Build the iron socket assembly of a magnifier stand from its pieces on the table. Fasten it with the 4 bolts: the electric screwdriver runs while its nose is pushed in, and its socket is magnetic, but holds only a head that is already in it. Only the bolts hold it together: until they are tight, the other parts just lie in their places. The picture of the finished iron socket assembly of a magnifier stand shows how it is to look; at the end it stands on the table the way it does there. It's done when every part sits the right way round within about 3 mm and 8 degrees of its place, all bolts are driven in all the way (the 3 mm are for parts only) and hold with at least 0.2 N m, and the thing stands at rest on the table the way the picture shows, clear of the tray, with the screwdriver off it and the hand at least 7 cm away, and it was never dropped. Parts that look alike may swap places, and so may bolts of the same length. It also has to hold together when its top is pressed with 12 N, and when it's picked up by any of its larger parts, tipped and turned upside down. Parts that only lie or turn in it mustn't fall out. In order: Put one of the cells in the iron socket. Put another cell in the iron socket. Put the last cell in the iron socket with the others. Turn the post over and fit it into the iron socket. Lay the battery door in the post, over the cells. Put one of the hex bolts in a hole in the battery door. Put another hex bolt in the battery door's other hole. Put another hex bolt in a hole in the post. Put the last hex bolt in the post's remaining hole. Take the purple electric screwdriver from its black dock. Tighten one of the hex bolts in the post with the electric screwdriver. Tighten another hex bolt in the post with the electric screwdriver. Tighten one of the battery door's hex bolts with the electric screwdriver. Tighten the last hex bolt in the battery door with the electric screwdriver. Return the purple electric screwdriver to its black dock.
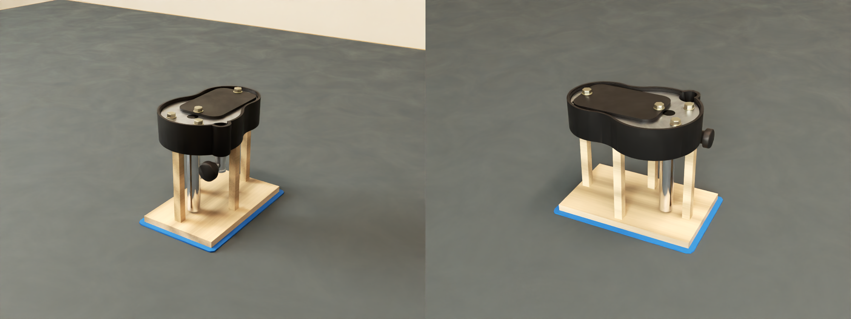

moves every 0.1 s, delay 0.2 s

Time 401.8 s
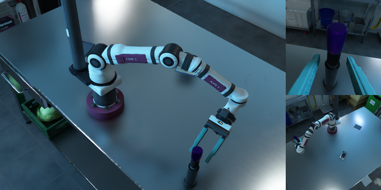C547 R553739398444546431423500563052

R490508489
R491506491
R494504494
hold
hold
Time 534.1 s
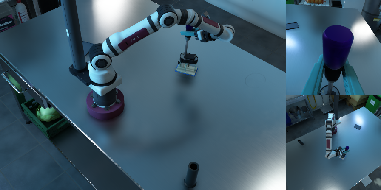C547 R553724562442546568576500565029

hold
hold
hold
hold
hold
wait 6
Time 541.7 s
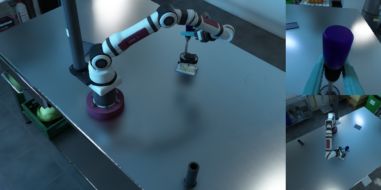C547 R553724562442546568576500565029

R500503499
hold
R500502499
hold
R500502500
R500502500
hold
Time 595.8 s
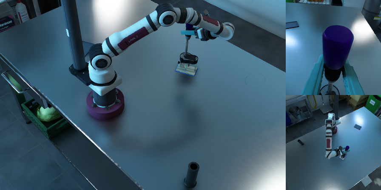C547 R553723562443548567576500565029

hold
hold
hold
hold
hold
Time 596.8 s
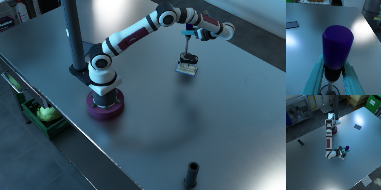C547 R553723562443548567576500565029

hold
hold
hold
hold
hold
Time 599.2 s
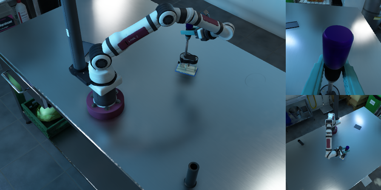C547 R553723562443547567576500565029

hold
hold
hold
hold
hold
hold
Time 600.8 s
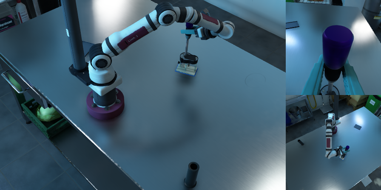C547 R553722562443548567576500565029

R497499492
R497499492
R498499496
hold
hold
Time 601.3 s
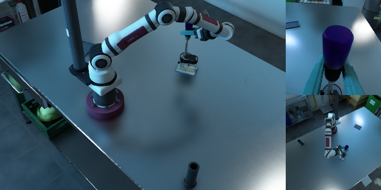C547 R552722559443548567576500565029

hold
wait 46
R500500501499500500500
R500502507495500499500
R500504517490499498500
R500504522488500497500
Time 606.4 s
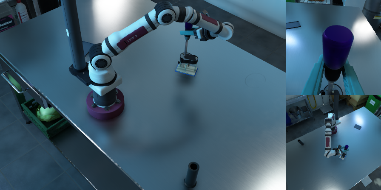C547 R551722559443549566576501565029

R500502517492501497500
R500500508
hold
R500499500500500500500
hold
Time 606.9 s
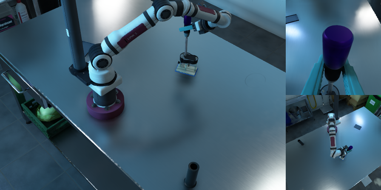C547 R551723567445560559576507564029

hold
hold
hold
R500500499
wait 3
R500499500
hold
R500501500
R500503499
R500503499
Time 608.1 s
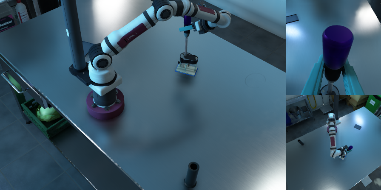C547 R551723567445560559576507564029

hold
hold
hold
hold
hold
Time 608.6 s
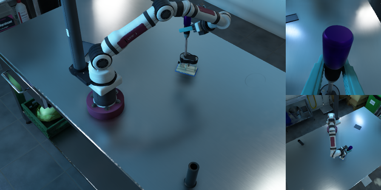C547 R551724567445560559576507564029

R500500500
hold
hold
hold
hold
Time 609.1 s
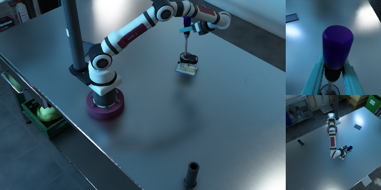C547 R551725567445560559576507564029

hold
hold
hold
hold
hold
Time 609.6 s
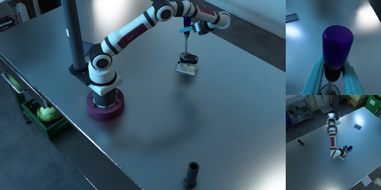C547 R551725567445560559576507564029

hold
hold
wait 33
R501499498502500500500
R502498492507500502500
R504496485512500504500
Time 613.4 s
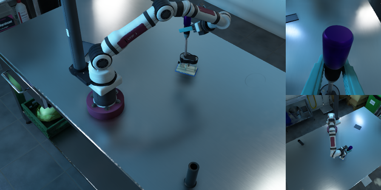C547 R551725567445560559576507564029

R504496486511500503500
R502498492
hold
R500500500500500500500
hold
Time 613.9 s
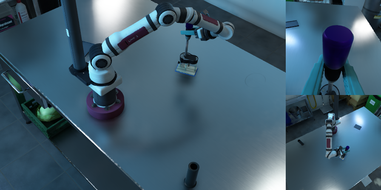C547 R553723562443549567576500565029

hold
hold
hold
R501499499
hold
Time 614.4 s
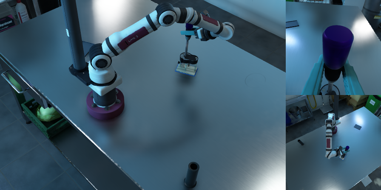C547 R553723562443548567576500565029

hold
hold
hold
hold
hold
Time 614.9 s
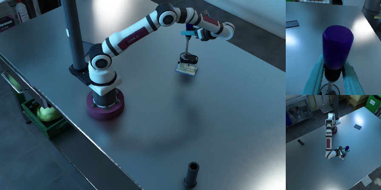C547 R553723561443548567576501565029

R499500501
hold
R499499501
hold
hold
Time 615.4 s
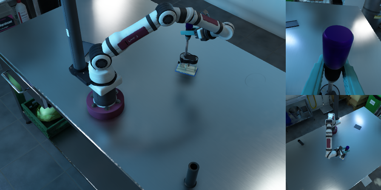C547 R552723562443549567576500565029

hold
hold
R500501500
R500503500
R500504499
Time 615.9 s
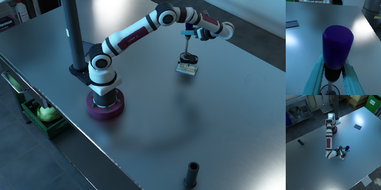C547 R552723562443549567576500565029

R500505499
R500505500
hold
hold
hold
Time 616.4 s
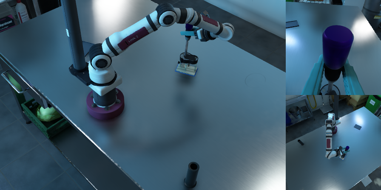C547 R552724562443548567576501565029

R500504500
hold
R500504500
hold
R500505500
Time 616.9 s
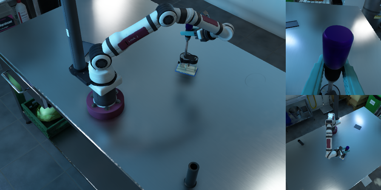C547 R552724562443548567576501565029

hold
hold
hold
hold
hold
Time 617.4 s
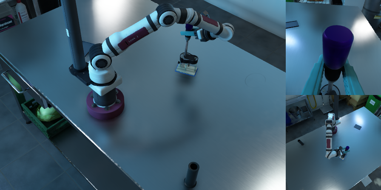C547 R552724562443548567576501565029

hold
hold
hold
hold
hold
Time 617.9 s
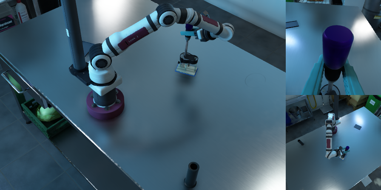C547 R552724562443548567576501564029

hold
hold
hold
hold
hold
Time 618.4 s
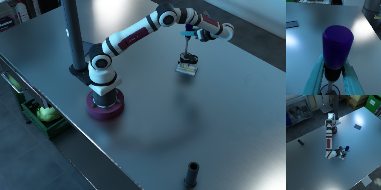C547 R552724562443548567576501565029

hold
hold
hold
hold
hold
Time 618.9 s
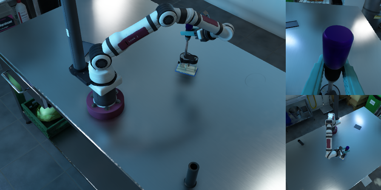C547 R552724562443548567576501565029

hold
hold
hold
hold
hold
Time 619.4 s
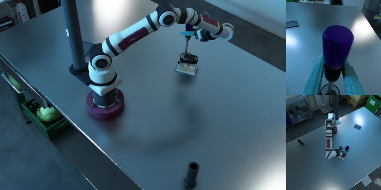C547 R552724562443548567576501565029

hold
hold
hold
hold
hold
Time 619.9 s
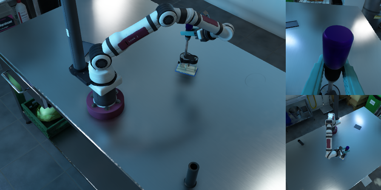C547 R552724562443548567576501565029

hold
hold
hold
hold
hold
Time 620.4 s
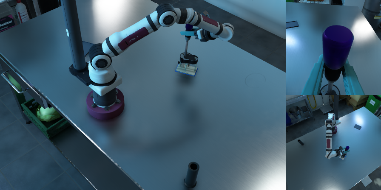C547 R552724562443548567576501565029

hold
hold
hold
hold
hold
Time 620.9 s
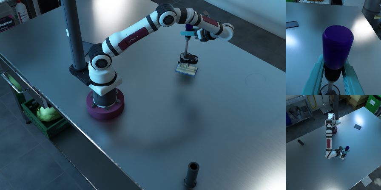C547 R552724562443548567576501565029

hold
hold
hold
hold
hold
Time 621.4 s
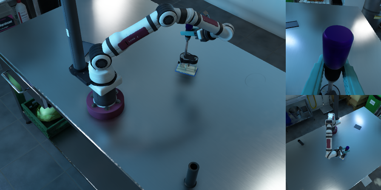C547 R552724562443548567576501565029

hold
hold
hold
hold
R500504499
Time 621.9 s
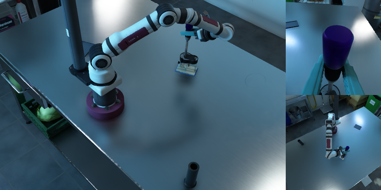C547 R552724562443548567576501565029

R500501499
R500497499
R500496499
hold
hold
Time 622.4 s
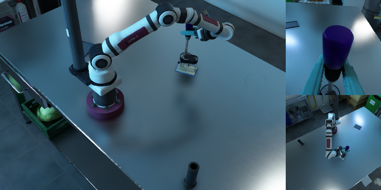C547 R552723561443548567576501565029

hold
hold
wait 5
R501499500
hold
hold
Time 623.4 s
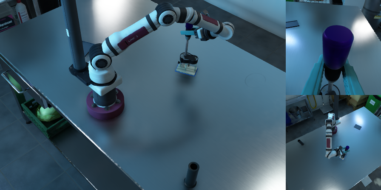C547 R552723561443549567576500565029

R500500501
hold
hold
hold
hold
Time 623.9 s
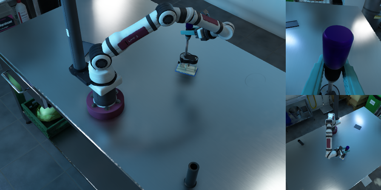C547 R553723562443548567576500565029

hold
hold
hold
hold
hold
hold
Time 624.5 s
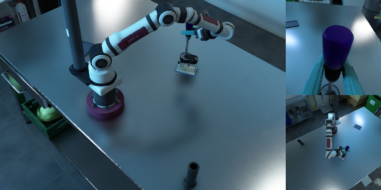C547 R553723562443549567576500565029

hold
hold
R500500500
hold
hold
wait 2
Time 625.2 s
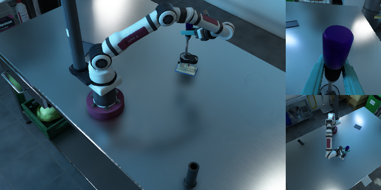C547 R553723562443549567576500565029

hold
hold
hold
hold
hold
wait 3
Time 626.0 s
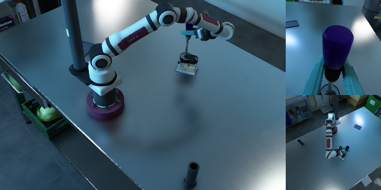C547 R553723562443549567576500565029

hold
hold
hold
hold
hold
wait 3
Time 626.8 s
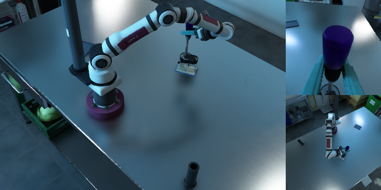C547 R553723562443549567576500565029

hold
hold
hold
hold
hold
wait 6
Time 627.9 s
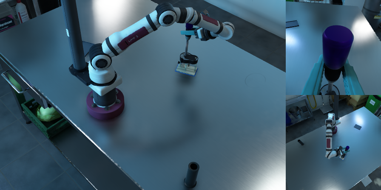C547 R553723562443549567576500565029

hold
hold
hold
hold
hold
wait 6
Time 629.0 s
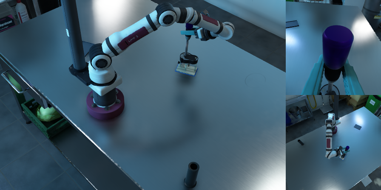C547 R553723562443549567576500565029

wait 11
R500501500
hold
hold
hold
hold
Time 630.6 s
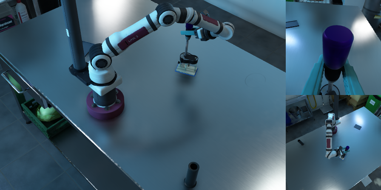C547 R553723562443548566576501565029

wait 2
R500501500
R500503500
hold
R500503500
R500504500
hold
R500503500
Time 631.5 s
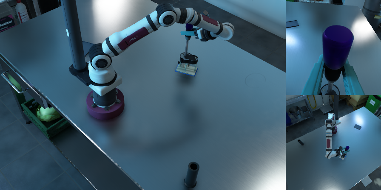C547 R553724562443548567576501565029

R500503500
R500504500
R500504500
R500504500
R500504500
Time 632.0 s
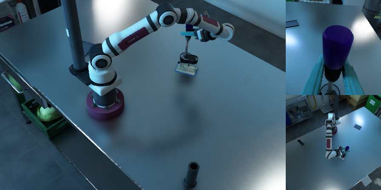C547 R553725562443548567576501565029

R500504500
R500504500
R500505500
hold
hold
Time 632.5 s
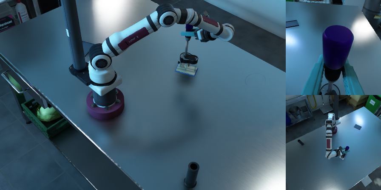C547 R553725562443548567576501565029

hold
hold
hold
hold
R500505500
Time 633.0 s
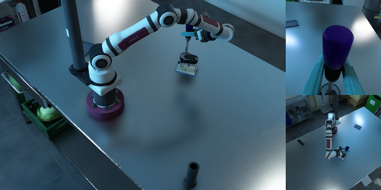C547 R553725562443548567576501565029

hold
hold
hold
hold
hold
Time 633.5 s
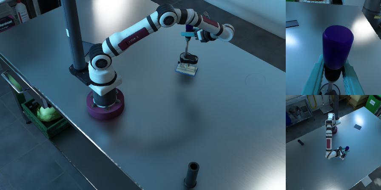C547 R553725562443548567576501565029

R500505500
hold
hold
hold
hold
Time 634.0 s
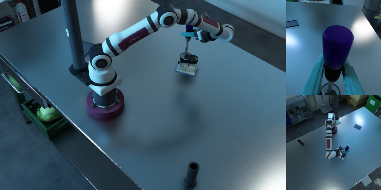C547 R553725562443548567576501565029

hold
R500505500
hold
hold
hold
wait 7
